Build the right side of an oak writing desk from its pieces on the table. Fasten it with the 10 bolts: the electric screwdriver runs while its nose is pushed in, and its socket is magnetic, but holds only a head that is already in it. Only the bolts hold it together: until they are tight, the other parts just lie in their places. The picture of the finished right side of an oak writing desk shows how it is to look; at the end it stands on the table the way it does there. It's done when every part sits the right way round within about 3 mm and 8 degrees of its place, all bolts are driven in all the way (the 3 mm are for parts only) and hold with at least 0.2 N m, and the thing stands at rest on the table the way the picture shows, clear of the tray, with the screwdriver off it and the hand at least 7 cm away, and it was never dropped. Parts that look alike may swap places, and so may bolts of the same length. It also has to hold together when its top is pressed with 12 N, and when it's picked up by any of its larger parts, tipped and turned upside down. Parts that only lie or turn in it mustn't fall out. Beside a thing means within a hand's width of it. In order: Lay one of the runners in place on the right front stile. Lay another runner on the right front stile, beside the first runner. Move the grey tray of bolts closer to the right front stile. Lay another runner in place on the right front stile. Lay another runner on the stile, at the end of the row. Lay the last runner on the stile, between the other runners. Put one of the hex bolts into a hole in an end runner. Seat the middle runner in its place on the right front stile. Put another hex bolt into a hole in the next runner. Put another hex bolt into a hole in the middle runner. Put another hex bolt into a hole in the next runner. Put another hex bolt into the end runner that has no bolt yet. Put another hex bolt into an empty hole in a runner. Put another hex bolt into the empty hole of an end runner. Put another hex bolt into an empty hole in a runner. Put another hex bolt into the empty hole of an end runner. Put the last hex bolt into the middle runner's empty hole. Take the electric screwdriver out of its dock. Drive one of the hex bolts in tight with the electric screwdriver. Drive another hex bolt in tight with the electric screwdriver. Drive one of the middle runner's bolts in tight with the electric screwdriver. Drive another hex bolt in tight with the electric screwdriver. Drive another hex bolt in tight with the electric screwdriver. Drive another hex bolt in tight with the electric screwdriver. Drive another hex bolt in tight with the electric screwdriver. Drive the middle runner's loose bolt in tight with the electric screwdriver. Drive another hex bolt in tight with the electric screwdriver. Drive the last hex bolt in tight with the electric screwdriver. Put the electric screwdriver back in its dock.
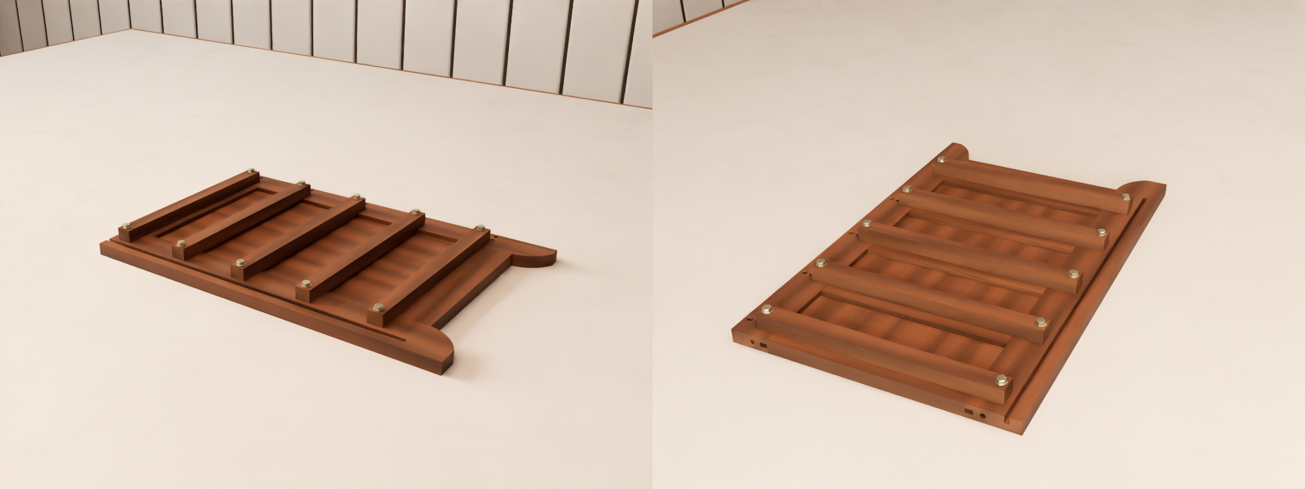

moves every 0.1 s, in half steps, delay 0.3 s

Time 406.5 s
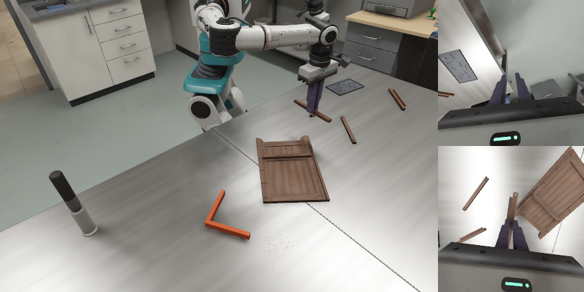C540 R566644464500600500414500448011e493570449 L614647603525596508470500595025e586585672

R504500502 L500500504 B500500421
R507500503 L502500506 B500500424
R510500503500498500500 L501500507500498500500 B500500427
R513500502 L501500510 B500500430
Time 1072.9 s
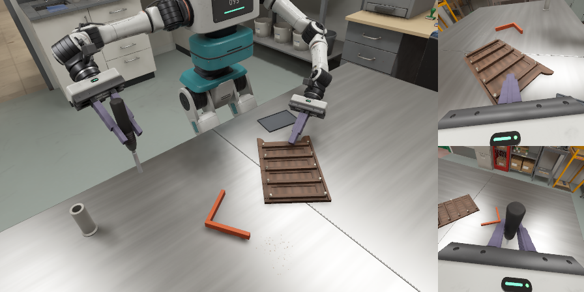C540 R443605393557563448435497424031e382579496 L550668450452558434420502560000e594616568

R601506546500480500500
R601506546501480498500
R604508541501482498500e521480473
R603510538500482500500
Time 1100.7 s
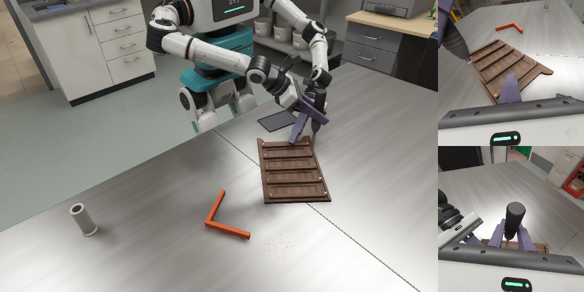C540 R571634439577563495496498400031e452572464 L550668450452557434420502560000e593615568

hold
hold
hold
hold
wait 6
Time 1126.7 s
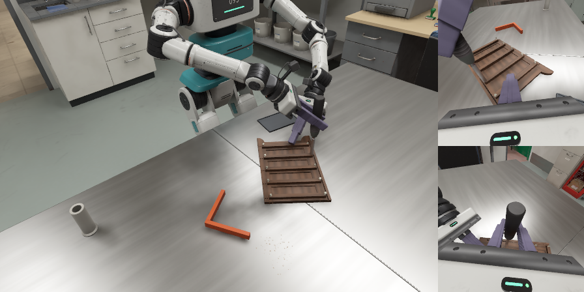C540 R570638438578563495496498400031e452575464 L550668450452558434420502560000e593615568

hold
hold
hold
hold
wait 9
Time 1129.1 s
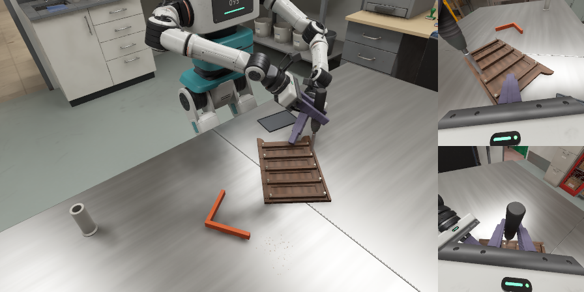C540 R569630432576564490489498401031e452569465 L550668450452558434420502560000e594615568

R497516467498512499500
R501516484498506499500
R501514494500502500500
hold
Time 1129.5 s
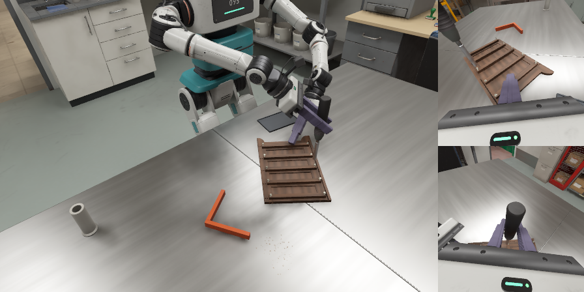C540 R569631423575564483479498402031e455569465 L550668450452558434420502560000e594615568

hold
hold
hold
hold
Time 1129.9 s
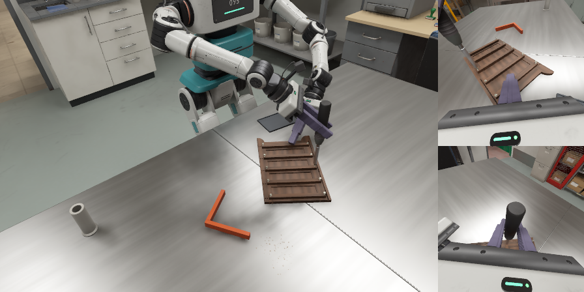C540 R569634422575564482478498403031e456570465 L550668450452558434420502560000e594615568

hold
hold
hold
hold
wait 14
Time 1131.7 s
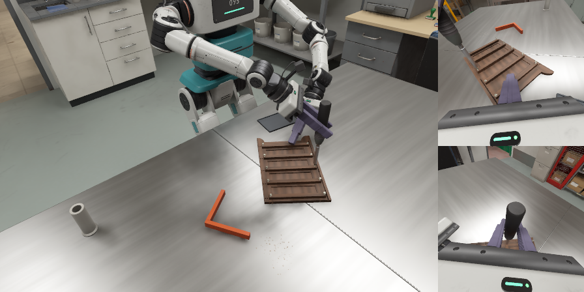C540 R569634422575564482478498403031e456570465 L550668450452557434420502560000e594615568

hold
hold
hold
hold
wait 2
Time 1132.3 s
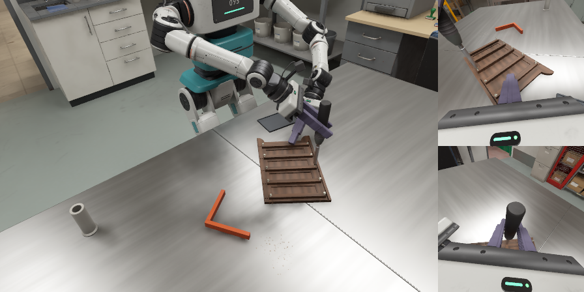C540 R569634422575564482478498403031e456570465 L550668450452557434420502560000e594615568

hold
hold
hold
hold
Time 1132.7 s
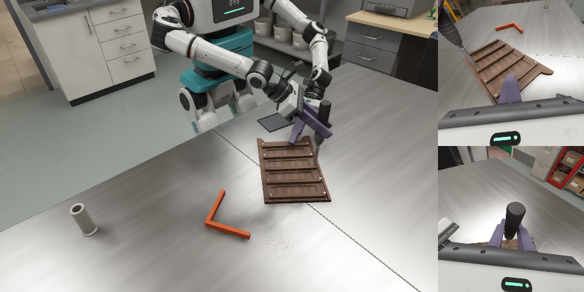C540 R569634422575564482478498403031e456570465 L550668450452557434420502560000e594615568

hold
hold
hold
hold
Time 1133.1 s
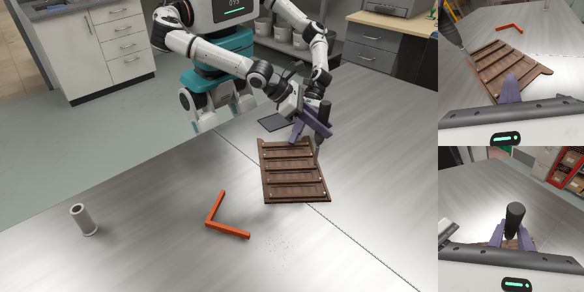C540 R569634422575564482478498403031e456570465 L550668450452557434420502560000e594615568

hold
hold
hold
hold
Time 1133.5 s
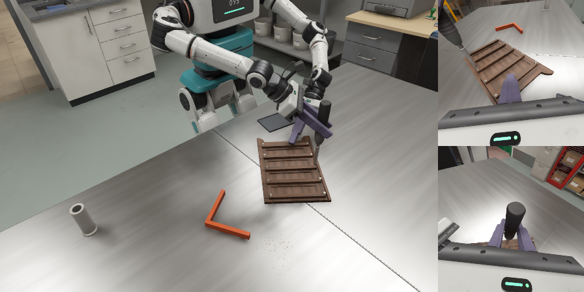C540 R569634422575564482478498403031e456570465 L550668450452557434420502560000e594615568

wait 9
R498502499
R498506499
R498508499
R501506498
R501506498
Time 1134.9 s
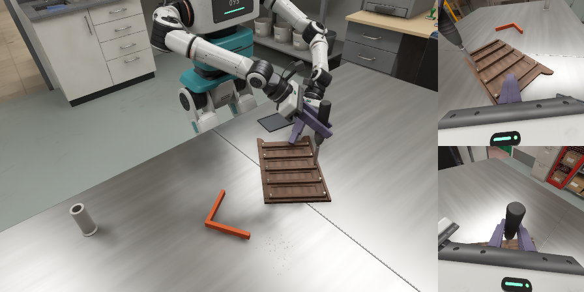C540 R569634422575564482478498403031e456570465 L550668450452557434420502560000e594615568

R500506500
hold
hold
hold
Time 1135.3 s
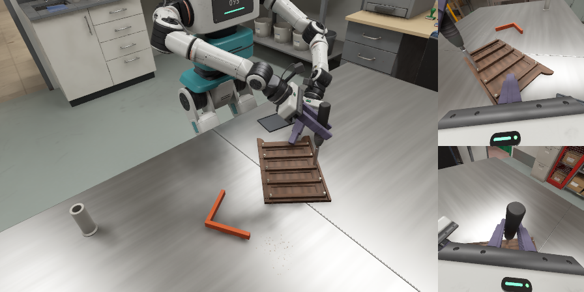C540 R569635422575564482478498403031e456571465 L550668450452557434420502560000e594615568

hold
hold
hold
hold
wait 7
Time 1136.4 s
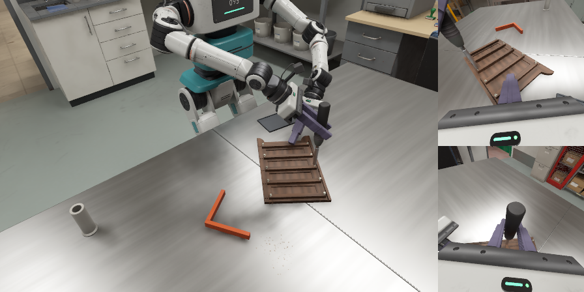C540 R569635422575563481478498403031e455571465 L550668450452557434420502559000e594615568

hold
hold
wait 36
R498504499
R499500497
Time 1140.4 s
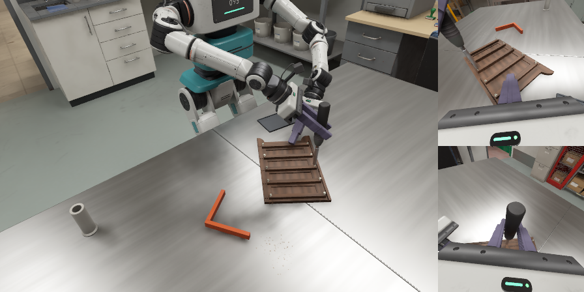C540 R569635422575563481478498403031e455571465 L550668450452557434420502559000e594615568

R501496498
R503492499
hold
R501494498
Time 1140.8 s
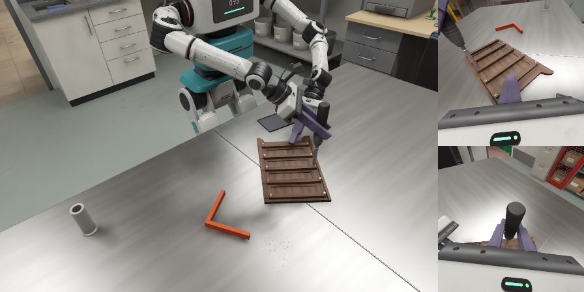C540 R569635422575564482478498403031e455571465 L550668450452557434420502559000e594615568

hold
hold
hold
hold
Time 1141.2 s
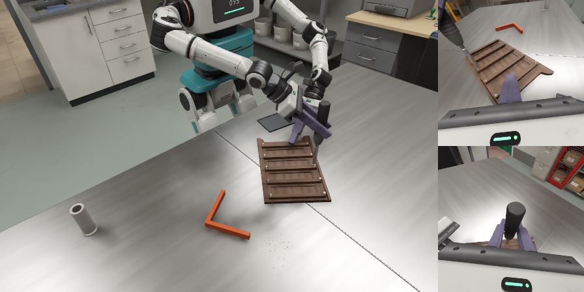C540 R569634422575564482478498403031e455570465 L550668450452557434420502560000e594615568

hold
R501500498
hold
hold
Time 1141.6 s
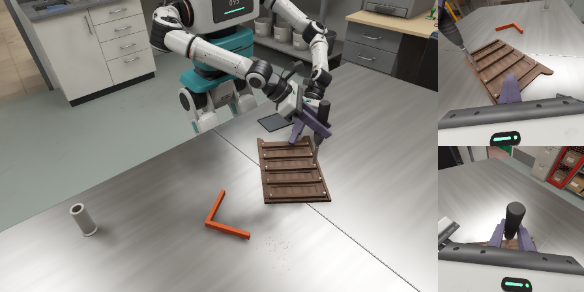C540 R569634422575564482478498403031e455570465 L550668450452557434420502560000e594615568

hold
hold
hold
hold
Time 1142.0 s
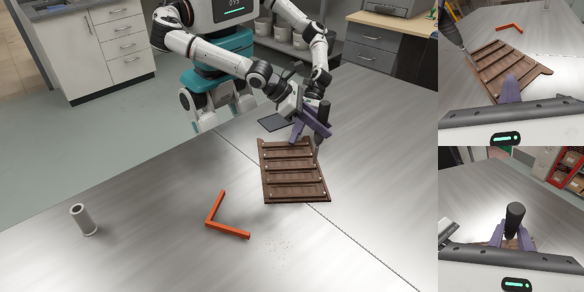C540 R569634422575564482478498403031e455570465 L550668450452557434420502560000e594615568

hold
hold
hold
hold
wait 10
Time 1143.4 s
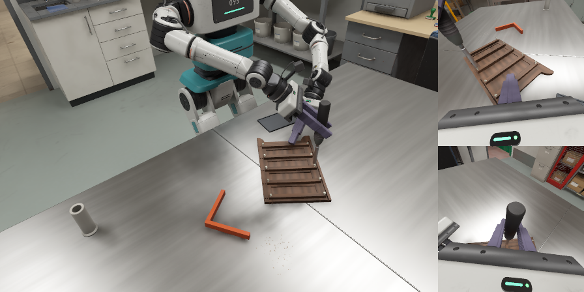C540 R569634422575564482478498403031e455570465 L550668450452557434420502560000e594615568

hold
hold
hold
hold
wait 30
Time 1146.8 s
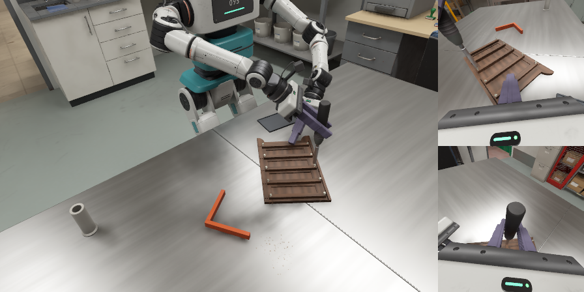C540 R569634422575564482478498403031e455570465 L550668450452557434420502560000e594615568

R501504498
R502506497
R501508498
R500508500
R500506500
R498506499
hold
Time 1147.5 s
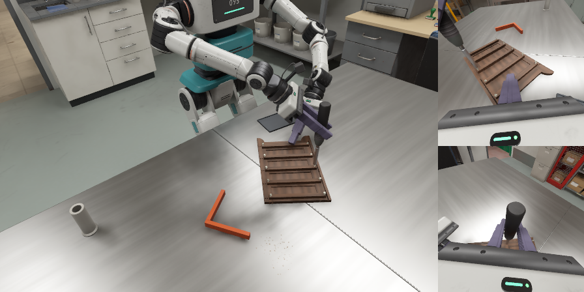C540 R569635422575564482478498403031e456571465 L550668450452557434420502560000e594615568

hold
hold
hold
hold
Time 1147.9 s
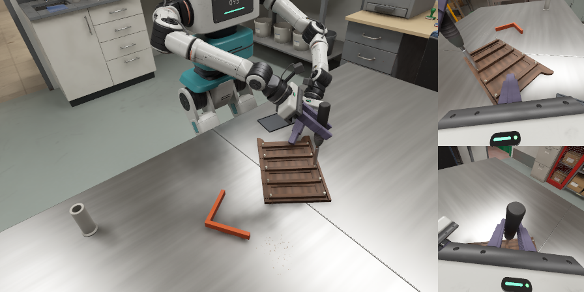C540 R569635422575563482478498403031e455571465 L550668450452557434420502559000e594615568

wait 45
R500508500
R500510500
R502512501
R501514498
R502514497
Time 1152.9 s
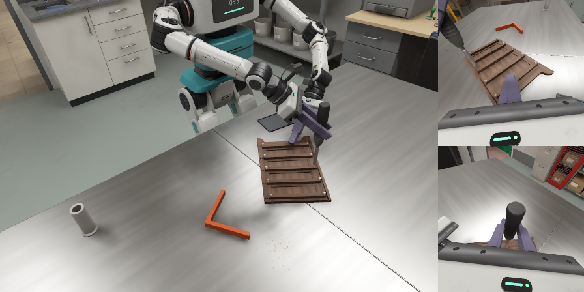C540 R569635422575563482478498403031e455571465 L550668450452557434420502559000e594615568

R502514497
R502514497
R501516498
hold
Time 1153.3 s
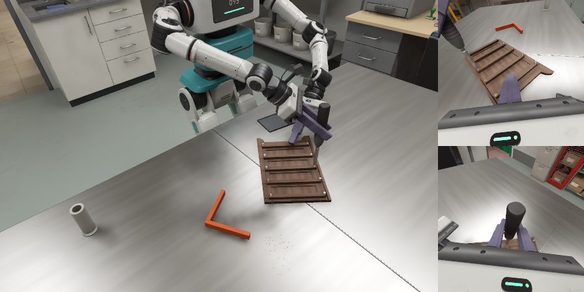C540 R570636422575563482478498403031e456572465 L550668450452558434420502559000e594615568

R500518500
hold
R499518497
R499516497
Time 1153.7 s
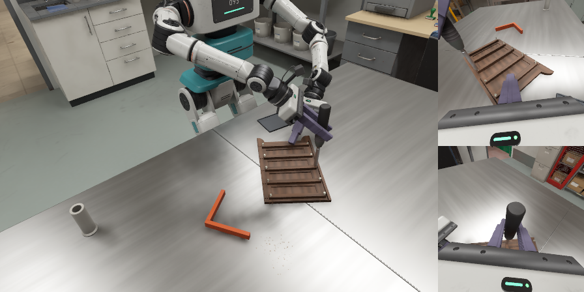C540 R570637422575563482478498403031e456572465 L550668450452558434420502559000e594615568

hold
hold
hold
hold
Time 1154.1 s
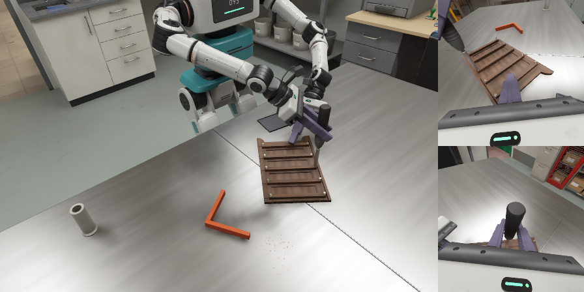C540 R570637422575563482478498403031e456573465 L550668450452558434420502559000e594615568

R501516498
hold
R498516499
R498516499
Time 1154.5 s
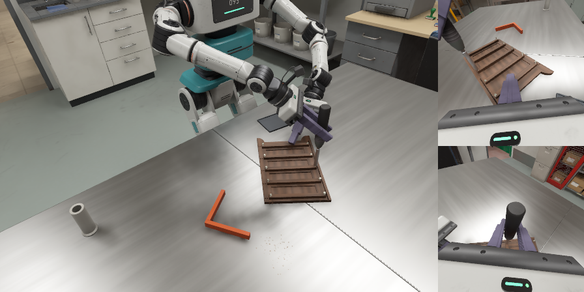C540 R570637422575563482478498403031e456573465 L550668450452558434420502559000e594615568

hold
R501518498
hold
hold
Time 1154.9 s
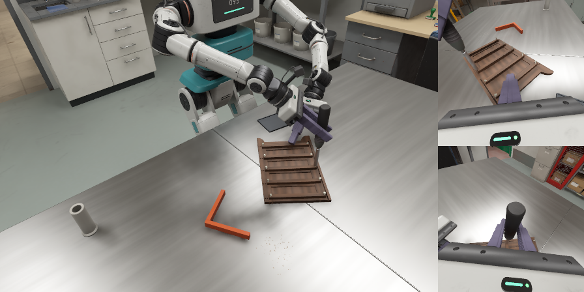C540 R570637422575563482478498403031e456573465 L550668450452558434420502559000e594615568

hold
R498518499
hold
hold
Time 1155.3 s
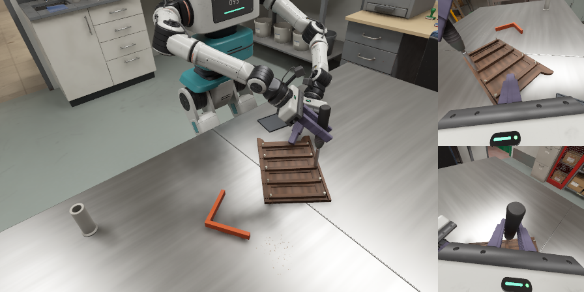C540 R570637422575563482478498403031e457573465 L550668450452558434420502559000e594615568

hold
hold
hold
hold
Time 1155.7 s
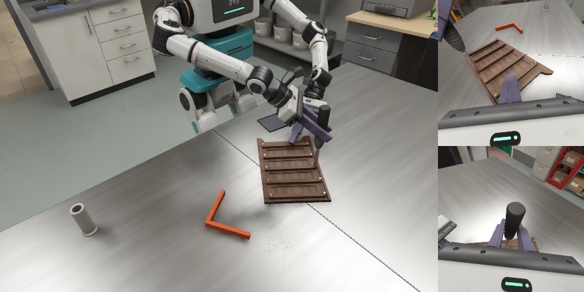C540 R570638422575563482478498403031e456573465 L550668450452558434420502559000e594615568

hold
hold
R500518500
hold
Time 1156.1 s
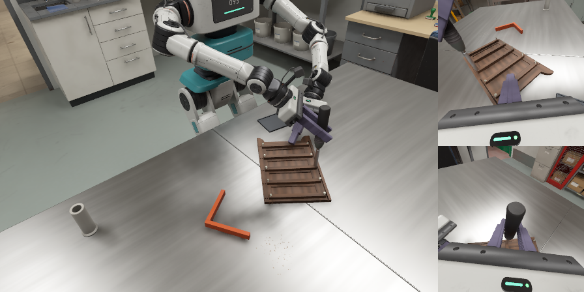C540 R570638422575563482478498403031e456573465 L550668450452558434420502559000e594615568

hold
hold
hold
hold
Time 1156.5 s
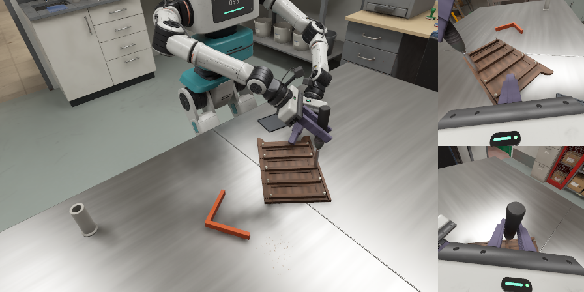C540 R570638422575563481478498403031e456573465 L550668450452558434420502559000e594615568

hold
R501518498
hold
hold
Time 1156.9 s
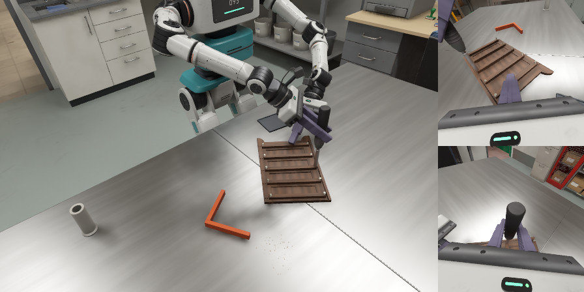C540 R570638422575563481478498403031e456573465 L550668450452558434420502560000e594615568

hold
hold
hold
hold
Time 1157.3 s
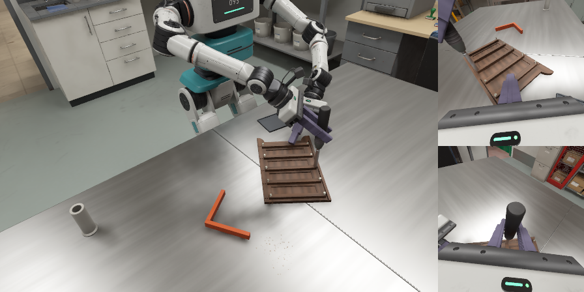C540 R570638422575563482478498403031e457573465 L550668450452558434420502560000e594615568

hold
hold
R498516499
hold
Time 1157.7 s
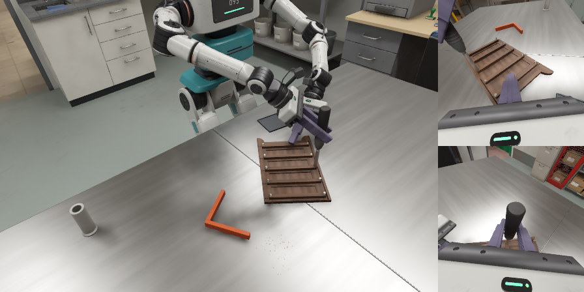C540 R570638422575563482478498403031e457573465 L550668450452558434420502560000e594615568

hold
hold
hold
hold
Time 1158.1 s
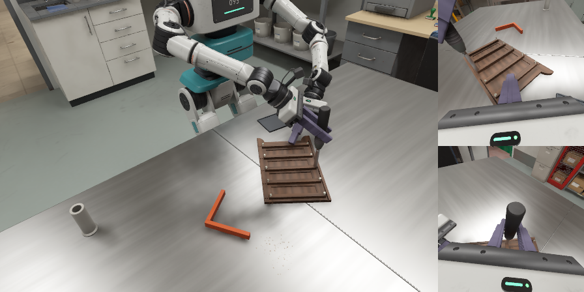C540 R570638422575563482478498402031e456574465 L550668450452558434420502560000e594615568

hold
hold
hold
hold
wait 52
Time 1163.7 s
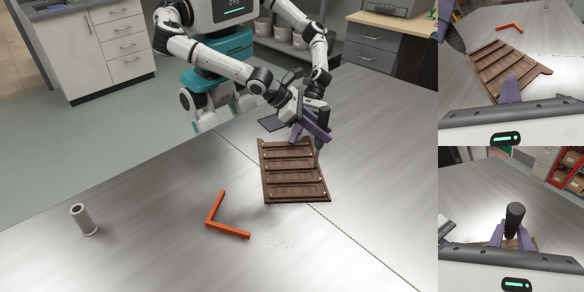C540 R570638422575563481478498403031e456574465 L550668450452558434420502560000e594615568

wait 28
R499510497
R499496497
R498480499
R498468499
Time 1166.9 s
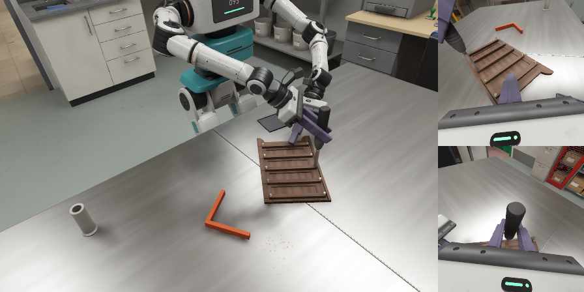C540 R570638422575563481478498403031e456573465 L550668450452558434420502560000e594615568

R498458487501504503500
R499468464500510500500
R500484446500514500500
R500494439500518500500
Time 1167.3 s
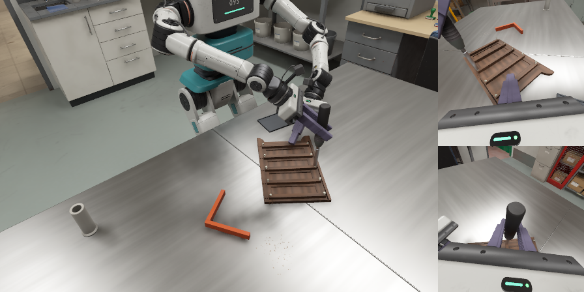C540 R569633422575564481477498403031e456569465 L550668450452558434420502560000e594615568

R500502443499516497500
R500510455498514499500
R500516469500510500500
R501516484
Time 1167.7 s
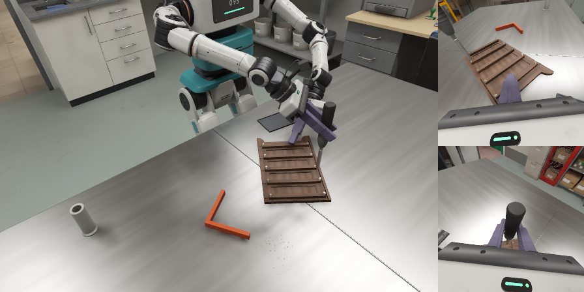C540 R569630411572564473467498406031e460570466 L550668450452558434420502560000e594615568

R499512494
R499506497
hold
hold
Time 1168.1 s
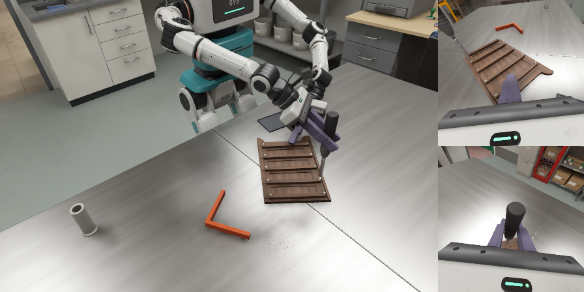C540 R569633405571564470462498408031e463573466 L550668450452557434420502560000e594615568

hold
hold
hold
hold
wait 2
